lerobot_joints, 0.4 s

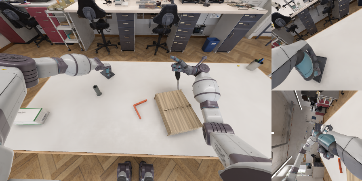R joints 45 27 -2 74 123 -100 38, 652 -246 303, -62 71 34, 65 70 -29, 0, tips 86 116 98, 31 45 89, 7 37 75. L joints 97 38 -114 66 63 -27 55, 892 298 14, -1 -9 -100, -100 -2 1, 2, tips 24 -42 133, 27 -75 136, 9 -55 93. Torso joints 512. Base. Camera 166 1 714, 59 1 -81, 2 -100 0
{"right_j1.pos": 44.6, "right_j2.pos": 26.6, "right_j3.pos": -1.8, "right_j4.pos": 73.7, "right_j5.pos": 122.7, "right_j6.pos": -100.3, "right_j7.pos": 38.0, "right_grip.pos": 0, "right_thumb_x.pos": 86.1, "right_thumb_y.pos": 116.2, "right_thumb_z.pos": 98.0, "right_index_x.pos": 30.9, "right_index_y.pos": 44.9, "right_index_z.pos": 89.1, "right_middle_x.pos": 6.8, "right_middle_y.pos": 37.2, "right_middle_z.pos": 75.0, "left_j1.pos": 96.6, "left_j2.pos": 38.5, "left_j3.pos": -113.6, "left_j4.pos": 66.0, "left_j5.pos": 63.2, "left_j6.pos": -26.8, "left_j7.pos": 55.0, "left_grip.pos": 2, "left_thumb_x.pos": 24.2, "left_thumb_y.pos": -42.3, "left_thumb_z.pos": 133.3, "left_index_x.pos": 26.9, "left_index_y.pos": -74.5, "left_index_z.pos": 135.5, "left_middle_x.pos": 8.6, "left_middle_y.pos": -54.6, "left_middle_z.pos": 93.1, "t1.pos": 512.1, "forward.pos": 0.0, "left.pos": 0.0, "turn_left.pos": 0.0}

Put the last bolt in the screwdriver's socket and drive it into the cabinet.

{"right_j1.pos": 44.6, "right_j2.pos": 26.7, "right_j3.pos": -1.9, "right_j4.pos": 73.9, "right_j5.pos": 122.5, "right_j6.pos": -100.2, "right_j7.pos": 37.9, "right_grip.pos": 0, "right_thumb_x.pos": 83.0, "right_thumb_y.pos": 118.4, "right_thumb_z.pos": 98.7, "right_index_x.pos": 32.0, "right_index_y.pos": 46.3, "right_index_z.pos": 83.7, "right_middle_x.pos": 7.7, "right_middle_y.pos": 41.0, "right_middle_z.pos": 72.5, "left_j1.pos": 96.2, "left_j2.pos": 37.1, "left_j3.pos": -114.2, "left_j4.pos": 65.6, "left_j5.pos": 61.5, "left_j6.pos": -26.7, "left_j7.pos": 57.6, "left_grip.pos": 1, "left_thumb_x.pos": 24.2, "left_thumb_y.pos": -42.1, "left_thumb_z.pos": 133.3, "left_index_x.pos": 26.9, "left_index_y.pos": -74.6, "left_index_z.pos": 135.5, "left_middle_x.pos": 8.5, "left_middle_y.pos": -55.0, "left_middle_z.pos": 92.7, "t1.pos": 512.7, "forward.pos": -0.1, "left.pos": -0.2, "turn_left.pos": 0.0}
